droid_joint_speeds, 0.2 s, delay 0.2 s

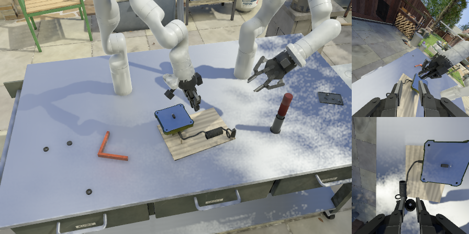R joints 4 22 -34 101 8 45 -114, 455 -52 232, 14 25 -96, -95 -24 -21, 22. L joints -32 21 -22 109 -64 67 87, 505 164 349, 23 -87 -44, -72 -46 52, 33. Camera 1248 -285 1064, -66 13 -74, 20 98 0

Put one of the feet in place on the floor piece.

[0.70, 0.35, 0.33, -0.31, 0.49, 0.62, -0.57, 0.83, 0.02, -0.22, 0.06, -0.02, 0.31, -0.18, 0.20, 0.61]
